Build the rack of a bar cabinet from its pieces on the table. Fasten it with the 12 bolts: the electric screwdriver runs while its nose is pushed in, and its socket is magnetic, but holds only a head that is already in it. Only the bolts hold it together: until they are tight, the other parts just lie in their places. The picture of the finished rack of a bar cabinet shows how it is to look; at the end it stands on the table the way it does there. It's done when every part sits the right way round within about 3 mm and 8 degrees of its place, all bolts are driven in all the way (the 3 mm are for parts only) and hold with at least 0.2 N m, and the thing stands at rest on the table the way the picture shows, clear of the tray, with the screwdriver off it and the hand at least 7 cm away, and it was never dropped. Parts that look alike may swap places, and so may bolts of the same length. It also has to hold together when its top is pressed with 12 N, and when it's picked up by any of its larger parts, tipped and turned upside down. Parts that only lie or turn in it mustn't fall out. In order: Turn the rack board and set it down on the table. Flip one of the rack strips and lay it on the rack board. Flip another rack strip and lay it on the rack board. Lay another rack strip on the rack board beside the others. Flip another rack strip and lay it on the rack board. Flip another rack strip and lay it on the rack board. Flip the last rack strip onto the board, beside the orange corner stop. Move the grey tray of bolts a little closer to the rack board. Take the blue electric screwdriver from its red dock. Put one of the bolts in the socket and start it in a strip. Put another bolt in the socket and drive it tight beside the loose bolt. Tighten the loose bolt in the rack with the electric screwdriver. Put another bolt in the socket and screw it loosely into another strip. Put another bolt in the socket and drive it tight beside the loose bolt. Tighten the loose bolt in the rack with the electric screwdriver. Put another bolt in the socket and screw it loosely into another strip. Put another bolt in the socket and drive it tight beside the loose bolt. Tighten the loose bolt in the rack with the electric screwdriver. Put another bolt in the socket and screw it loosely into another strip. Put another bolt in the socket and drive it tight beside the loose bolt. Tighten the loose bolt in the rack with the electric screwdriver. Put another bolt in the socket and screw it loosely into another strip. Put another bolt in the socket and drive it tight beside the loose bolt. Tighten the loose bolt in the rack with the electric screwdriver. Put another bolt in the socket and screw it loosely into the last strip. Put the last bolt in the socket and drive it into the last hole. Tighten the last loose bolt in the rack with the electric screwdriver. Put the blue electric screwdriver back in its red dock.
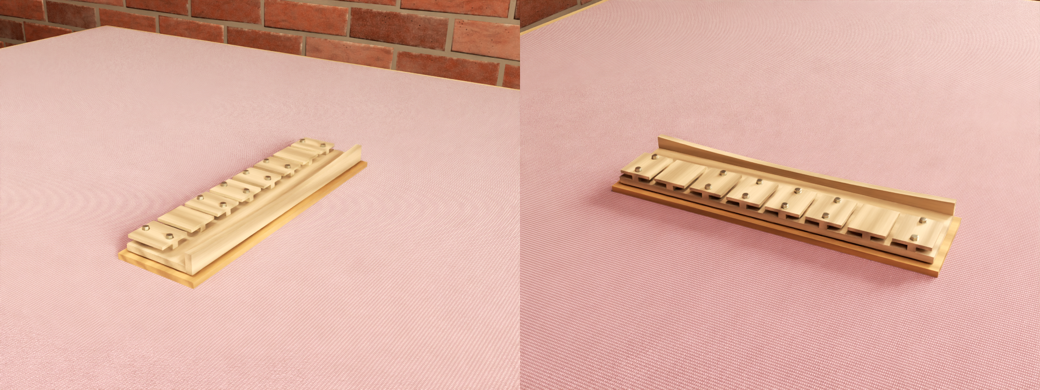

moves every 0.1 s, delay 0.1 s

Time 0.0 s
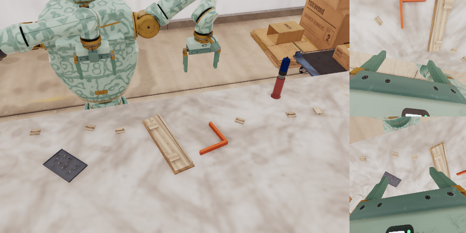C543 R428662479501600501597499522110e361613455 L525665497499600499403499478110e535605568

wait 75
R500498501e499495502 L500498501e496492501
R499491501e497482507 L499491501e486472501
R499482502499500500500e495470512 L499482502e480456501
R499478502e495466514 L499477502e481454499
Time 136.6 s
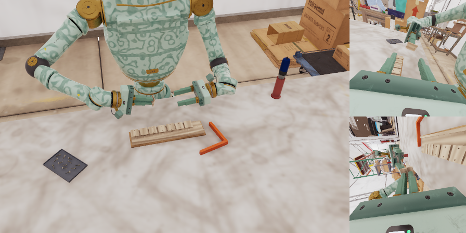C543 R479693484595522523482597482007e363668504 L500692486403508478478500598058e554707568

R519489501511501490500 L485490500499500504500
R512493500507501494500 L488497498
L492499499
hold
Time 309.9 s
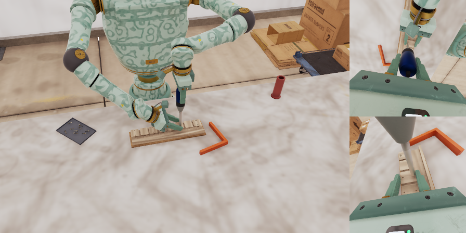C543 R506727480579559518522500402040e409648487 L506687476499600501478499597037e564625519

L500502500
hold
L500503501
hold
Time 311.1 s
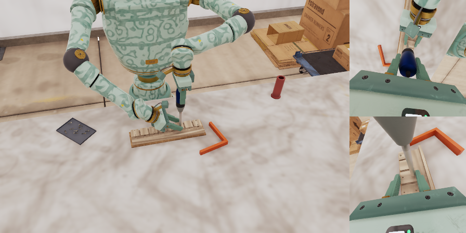C543 R506727480579559518522500402040e409648487 L506687476499600501478499597037e564625518

hold
hold
Le500497500
L500500501
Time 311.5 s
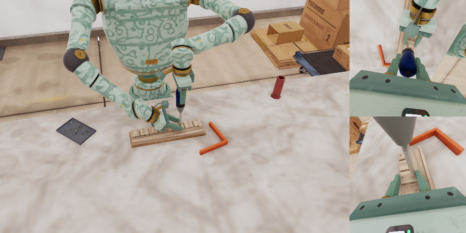C543 R506727480579559518522500402040e409648487 L506687476499600501478499597037e564625519

L500496501
L500493501
L500489500
L499487501
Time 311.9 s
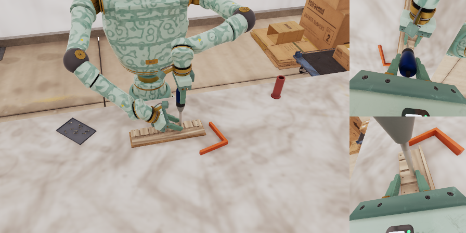C543 R506727480579559518522500402040e409648487 L506686476499600501478499597037e564623519

L499488501
L500488500
L500488500
R500499501500500500514 L500489501
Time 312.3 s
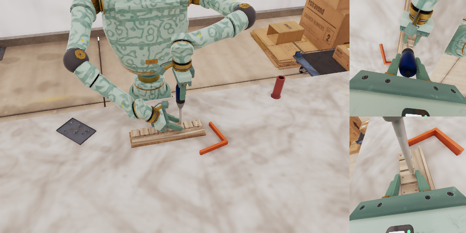C543 R506727480579559518522500402040e409648487 L506682476499600501478499597037e564620519

hold
hold
hold
hold
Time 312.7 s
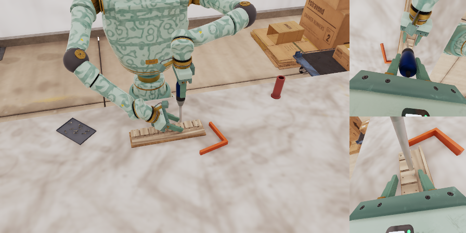C543 R506727480579559518522500402054e409648487 L506679476499600501478499597037e564619519

hold
hold
hold
hold
hold
L500498501
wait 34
R497495500
R493489499
R486486497
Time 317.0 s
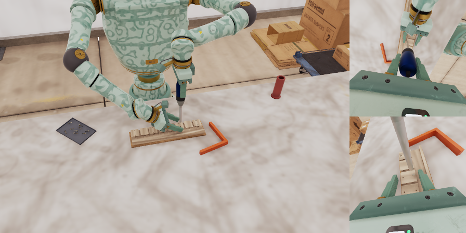C543 R506726480579559518522500402054e408648487 L506679476499600501478499597037e564619519

R481485496
R471480494e475478497
R464474493500500500462
R464468496499498501500
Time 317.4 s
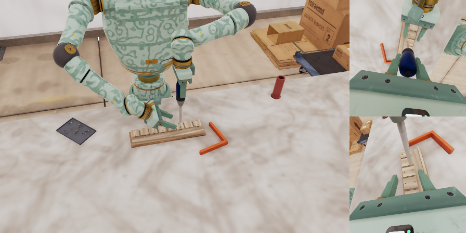C543 R497719478579559518522500402054e400640485 L506679476499600501478499597037e564619519

R468463501499496502500
R472458504500494503500
R474456506500493504500
R474456508499492504500
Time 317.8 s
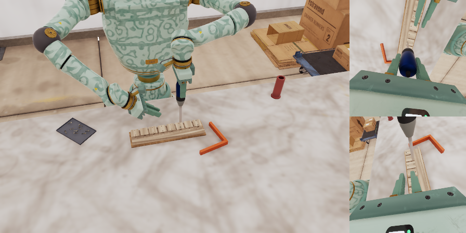C543 R483704477577561520526500403016e387625486 L506679476499600501478499597037e564619519

R473457509499492504500
R470459508499492506500e477468514
R466463506498492509500e474475517
R460468504497493511500e472480519
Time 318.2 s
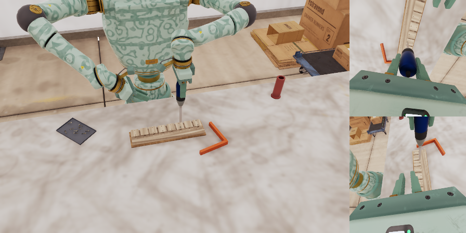C543 R471686480570566527536500407016e378608491 L506679476499600501478499597037e564619519

R456473504497493512500e471486521
R450487503496494513500e471494520
R446503500495495515500e472504519
R448513495493496516500e477509515
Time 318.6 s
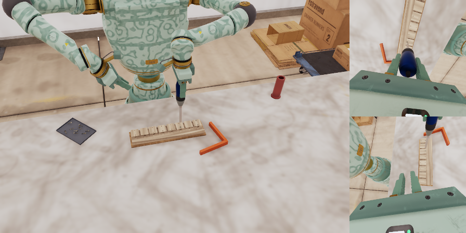C543 R452676482555578529544501410016e365602500 L506680477499600501478498597037e564619519

R452526495494498516500e482518510
R457531492493500515500e485519508
R459536492493501515500e487523507
R461537491493502515500e490523505
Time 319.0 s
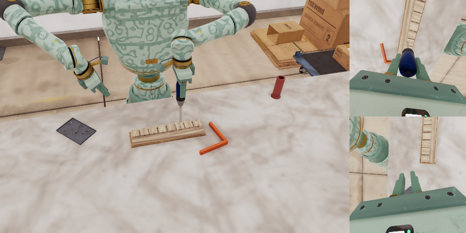C543 R433683480539589523547503412016e356608505 L506679476499600501478499597037e564619519

R462538490493502514500e493521504 Le499498501
R462539489492503514500e494518504
R463539490492504513500
R464541491492504513500e497519503
